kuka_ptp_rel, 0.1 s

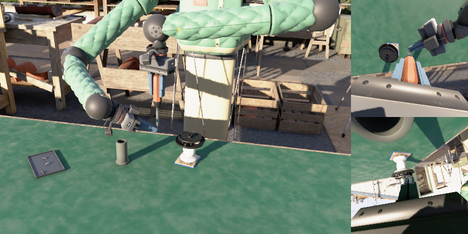R joints 42 40 -54 89 115 -79 96, 723 -119 126, -38 79 -48, -90 -43 0, 2. L joints 88 18 -96 99 87 -83 60, 720 -108 264, 0 0 -100, -37 -93 0, 29. Torso joints 775. Base. Camera 1753 144 668, -89 -16 -42, -19 98 3

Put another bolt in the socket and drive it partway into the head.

R: GRIP(0.2)
L: PTP_REL {A1 0.07, A2 0.00, A3 -0.08, A4 0.21, A5 -0.28, A6 -0.04, A7 -3.74}
L: GRIP(0.0)
